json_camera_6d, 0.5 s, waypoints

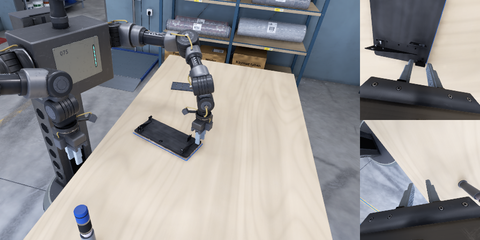R -359 129 881, -6 80 59, 82 37 -43, 30. L 93 90 1204, -6 81 59, 56 -46 69, 34. Base. Camera 1575, 6 -81 -59
{"right": {"position": [-0.359, 0.129, 0.881], "rotation": [0.568, -0.462, 0.682, 0.821, 0.374, -0.430], "gripper": 0.030}, "left": {"position": [0.093, 0.090, 1.204], "rotation": [-0.824, -0.371, 0.428, 0.563, -0.458, 0.688], "gripper": 0.034}, "base": [0.000, 0.000, 0.000]}

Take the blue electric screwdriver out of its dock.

{"right": {"position": [-0.343, 0.138, 0.845], "rotation": [0.773, -0.340, 0.535, 0.632, 0.488, -0.603], "gripper": 0.034}, "left": {"position": [0.094, 0.072, 1.191], "rotation": [-0.824, -0.371, 0.428, 0.563, -0.458, 0.688], "gripper": 0.034}, "base": [0.000, 0.000, 0.000]}
